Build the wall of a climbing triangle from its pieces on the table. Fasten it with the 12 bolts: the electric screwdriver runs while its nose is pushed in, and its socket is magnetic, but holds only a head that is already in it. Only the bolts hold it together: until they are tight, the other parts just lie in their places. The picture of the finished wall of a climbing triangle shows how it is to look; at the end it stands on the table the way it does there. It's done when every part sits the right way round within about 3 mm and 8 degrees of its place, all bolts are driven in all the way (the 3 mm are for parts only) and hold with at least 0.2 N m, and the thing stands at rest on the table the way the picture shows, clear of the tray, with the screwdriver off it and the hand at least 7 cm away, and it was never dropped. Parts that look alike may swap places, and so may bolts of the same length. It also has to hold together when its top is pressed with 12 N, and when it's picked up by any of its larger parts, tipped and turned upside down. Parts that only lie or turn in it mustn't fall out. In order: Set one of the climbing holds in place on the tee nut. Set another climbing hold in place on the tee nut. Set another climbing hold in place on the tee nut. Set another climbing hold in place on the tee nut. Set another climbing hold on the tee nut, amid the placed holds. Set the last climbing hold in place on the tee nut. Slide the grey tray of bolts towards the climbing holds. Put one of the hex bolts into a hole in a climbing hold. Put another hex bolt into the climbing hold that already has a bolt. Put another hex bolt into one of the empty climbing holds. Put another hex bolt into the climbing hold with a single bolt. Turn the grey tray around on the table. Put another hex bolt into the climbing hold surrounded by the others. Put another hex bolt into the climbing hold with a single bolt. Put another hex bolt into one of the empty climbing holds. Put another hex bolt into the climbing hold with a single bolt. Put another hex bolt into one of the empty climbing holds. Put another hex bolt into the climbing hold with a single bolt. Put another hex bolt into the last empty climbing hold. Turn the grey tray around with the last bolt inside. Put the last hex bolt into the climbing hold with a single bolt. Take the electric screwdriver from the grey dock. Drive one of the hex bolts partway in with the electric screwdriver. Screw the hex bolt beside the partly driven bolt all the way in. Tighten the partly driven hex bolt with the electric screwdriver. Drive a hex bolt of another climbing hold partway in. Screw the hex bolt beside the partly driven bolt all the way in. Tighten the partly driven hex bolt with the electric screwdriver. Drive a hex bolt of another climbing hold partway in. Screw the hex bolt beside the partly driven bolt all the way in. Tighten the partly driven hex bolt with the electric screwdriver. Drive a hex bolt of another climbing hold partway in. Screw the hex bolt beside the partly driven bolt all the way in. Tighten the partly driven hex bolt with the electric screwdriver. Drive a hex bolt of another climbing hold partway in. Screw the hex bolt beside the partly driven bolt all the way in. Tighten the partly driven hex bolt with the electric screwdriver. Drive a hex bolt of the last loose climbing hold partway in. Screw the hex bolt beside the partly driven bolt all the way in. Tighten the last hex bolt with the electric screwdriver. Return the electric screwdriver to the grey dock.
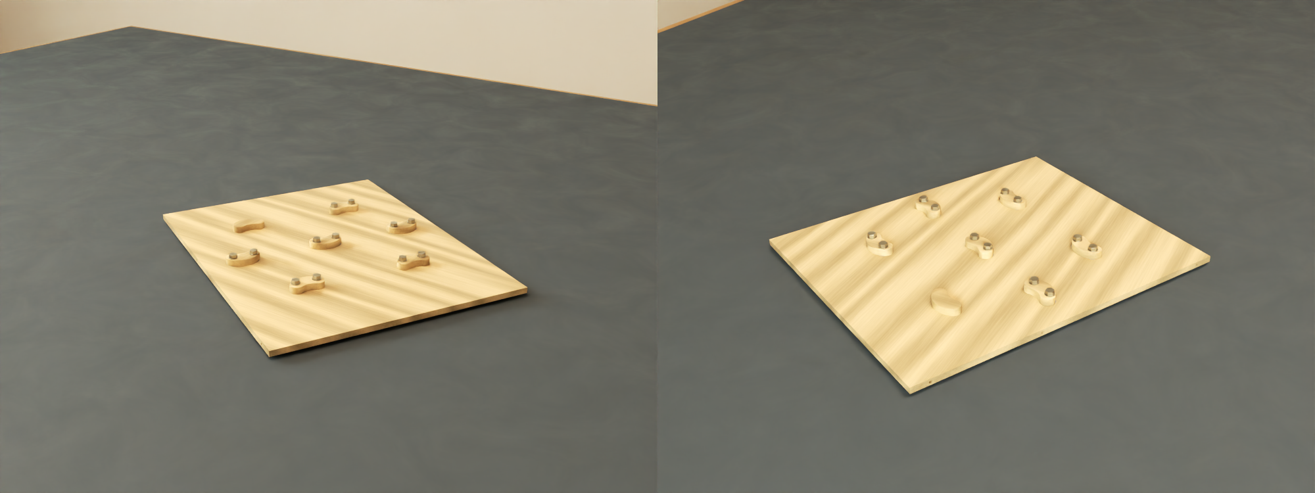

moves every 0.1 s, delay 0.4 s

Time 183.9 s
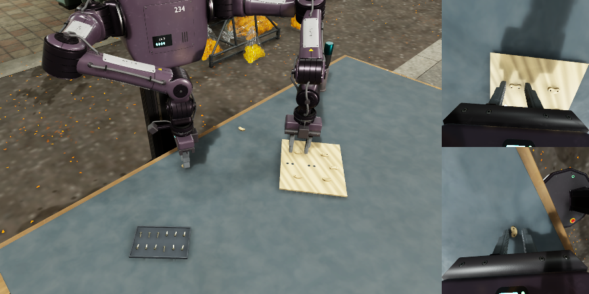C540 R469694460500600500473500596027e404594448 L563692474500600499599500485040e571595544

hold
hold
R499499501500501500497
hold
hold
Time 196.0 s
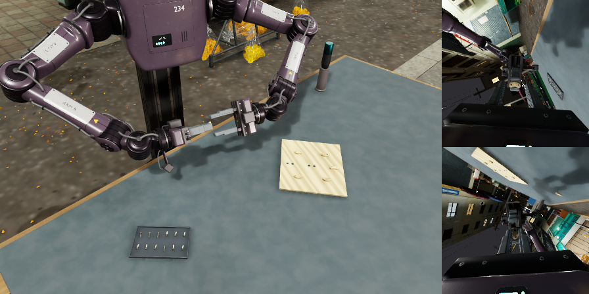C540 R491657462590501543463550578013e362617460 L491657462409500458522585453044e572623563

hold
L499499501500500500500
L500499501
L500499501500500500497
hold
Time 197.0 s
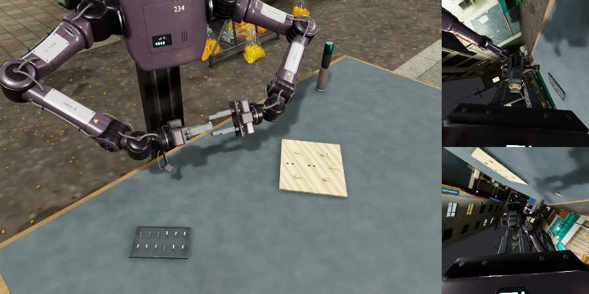C540 R491657462590501543463550578013e362617460 L490656461409500458521586453035e572623563

L500499501
L500499501499500499497
hold
L499499501500500500497
hold
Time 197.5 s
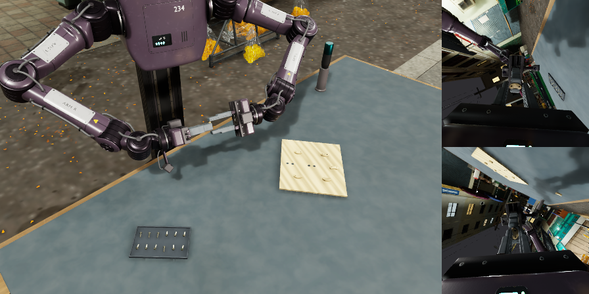C540 R490657462590501543463550578013e362617460 L490656461409500458521586453029e572623563

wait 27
R500499501500500500513
hold
hold
hold
hold
hold
R498500500 L501500501
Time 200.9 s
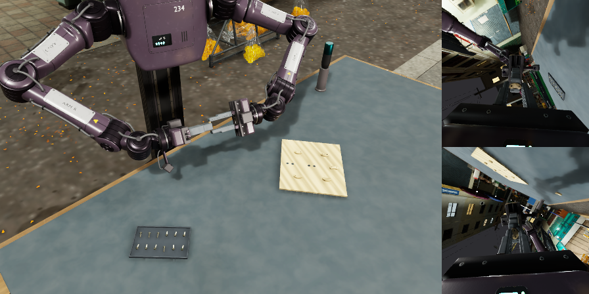C540 R490657462590500543463550578013e362617460 L490656461409500458522585453026e572623563

R493499498 L506499503
R486500494499500501500 L512500505501500499500
R478503488497500505500 L520503506502500495500
R471508483495500511500 L528507504504500489500
R468511480492500518500 L532511500506500483500
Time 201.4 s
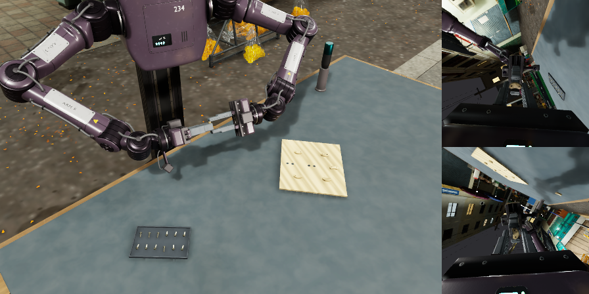C540 R490657462590500543463550578026e362617460 L490656461409500458522585453026e572623563

R467513478490500522500 L535514496508500479500
R465514476489500524500 L538514495509501477497
R464514474488500525500 L540514496509501477500e503474485
R464512475488499526500 L541514496510501476500
R464511475488499526500 L543514495510501476500
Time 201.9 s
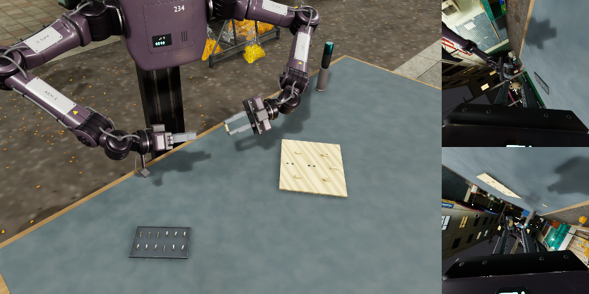C540 R476661453588523541453549573026e355609463 L504660463411521458538583459026e574616566

R464512474488500526500 L543515496510501476500
R463512472488500526500e515479491 L542516497510501476500
R463512472488499526500 L541514498510501476500e492479469
R462511473488499525500e520481489 L541513498510502476500
R461511474488500525500 L543512497510502476500e486479464
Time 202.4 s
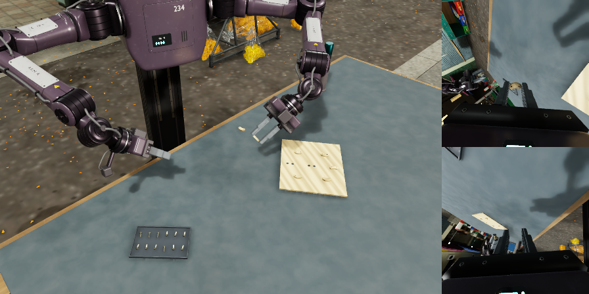C540 R456668438567568531432537564026e352596464 L527669460430563467571565472026e575603559

R460513474488500525500 L544513498511501476500
R465508475489500523500 L543509496510501476500
R470506479491500520500 L540512498510502477500
R480503485493500514500 L534516498508502481500
R489501492495500509500 L526520498506501485500
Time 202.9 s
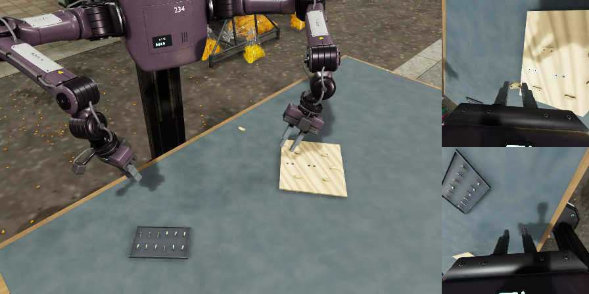C540 R436674423528595513420515558026e360587461 L551676458464592484592532480026e571593544

R495500497 L515524500504501490500
L506523500502501495500
L501518500
L500512501
L500506502
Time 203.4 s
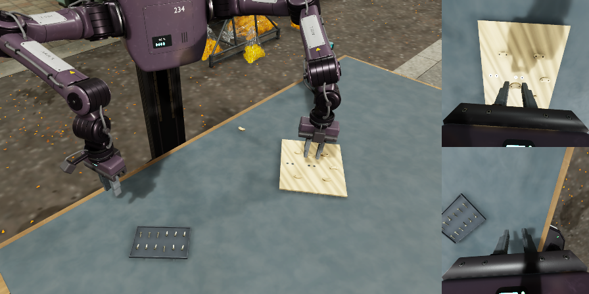C540 R424677414501600500418501557026e367582457 L570685457498600500598502480026e563589528

hold
hold
hold
hold
hold
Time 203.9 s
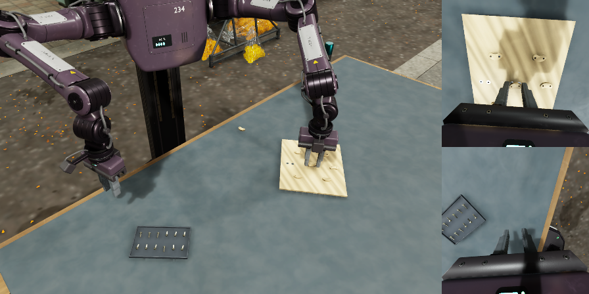C540 R424677414501600500418501557026e367582457 L571692457500600501598500480026e561594525

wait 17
L500501502500502500500
L500502502500505500500
L500503502500506500500
L500503502500506500500
L500502502500504500500
hold
hold
